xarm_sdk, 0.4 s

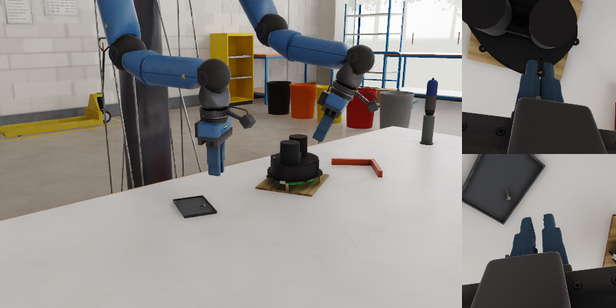R 474 -142 89, -8 7 -99, -48 87 10, 13. L 524 176 131, -36 -22 -91, -49 87 -1, 6. Base. Camera 1276 -755 389, -75 61 -25, 64 77 -1
right.set_servo_cartesian([473.6, -142.3, 89.2, 174.4, -2.3, -150.6])
right.set_gripper_position(114)
left.set_servo_cartesian([523.5, 176.3, 131.4, -179.1, -24.6, -151.0])
left.set_gripper_position(54)
base.move(0.0, 0.0, 0.0)

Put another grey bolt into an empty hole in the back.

right.set_servo_cartesian([469.5, -184.0, 55.0, 179.2, -10.4, -161.6])
left.set_servo_cartesian([519.7, 175.4, 108.9, -179.7, -23.2, -154.3])
left.set_gripper_position(0)
base.move(0.0, 0.1, 0.0)
